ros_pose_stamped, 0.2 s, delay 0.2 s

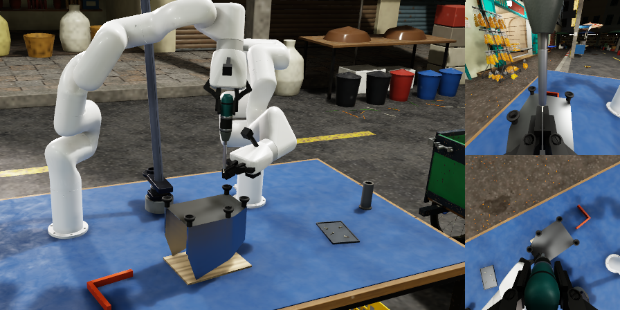R 391 62 477, 34 -17 -92, -47 -88 -1, 34. L 383 85 274, 36 -92 -15, -93 -36 0, 2. Camera 1766 -600 882, -84 42 -34, 43 90 5
right_pose: {position: {x: 0.3915, y: 0.0615, z: 0.4766}, orientation: {x: 0.952, y: -0.238, z: 0.190, w: 0.042}}
right_gripper: {position: 0.0343}
left_pose: {position: {x: 0.3829, y: 0.0846, z: 0.2743}, orientation: {x: 0.627, y: -0.428, z: 0.536, w: 0.369}}
left_gripper: {position: 0.0016}

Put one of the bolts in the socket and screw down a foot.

right_pose: {position: {x: 0.3915, y: 0.0613, z: 0.4769}, orientation: {x: 0.952, y: -0.238, z: 0.189, w: 0.041}}
right_gripper: {position: 0.0002}
left_pose: {position: {x: 0.3829, y: 0.0845, z: 0.2745}, orientation: {x: 0.626, y: -0.428, z: 0.537, w: 0.369}}
left_gripper: {position: 0.0116}
